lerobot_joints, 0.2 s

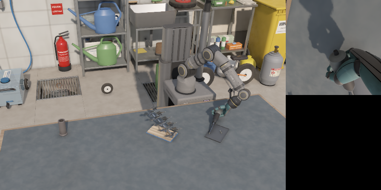R joints -18 38 7 93 -30 82 -35, 397 39 811, -31 -92 -24, 1 25 -97, 0, tips 13 32 103, 18 45 104, 3 41 103. Torso joints 429. Base. Camera 1722 -810 1843, -82 25 -52, 28 96 1
{"j1.pos": -18.4, "j2.pos": 38.0, "j3.pos": 7.2, "j4.pos": 93.2, "j5.pos": -29.9, "j6.pos": 82.1, "j7.pos": -35.1, "grip.pos": 0, "thumb_x.pos": 13.1, "thumb_y.pos": 32.1, "thumb_z.pos": 102.9, "index_x.pos": 18.0, "index_y.pos": 44.8, "index_z.pos": 103.8, "middle_x.pos": 3.4, "middle_y.pos": 41.4, "middle_z.pos": 103.3, "t1.pos": 428.6, "forward.pos": 0.0, "left.pos": 0.0, "turn_left.pos": 0.0}

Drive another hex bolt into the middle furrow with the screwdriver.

{"j1.pos": -17.7, "j2.pos": 38.2, "j3.pos": 6.9, "j4.pos": 92.6, "j5.pos": -30.3, "j6.pos": 81.8, "j7.pos": -35.9, "grip.pos": 0, "thumb_x.pos": 14.6, "thumb_y.pos": 37.2, "thumb_z.pos": 101.6, "index_x.pos": 17.2, "index_y.pos": 40.3, "index_z.pos": 102.0, "middle_x.pos": 3.6, "middle_y.pos": 39.9, "middle_z.pos": 102.2, "t1.pos": 428.7, "forward.pos": 0.0, "left.pos": 0.2, "turn_left.pos": 0.0}
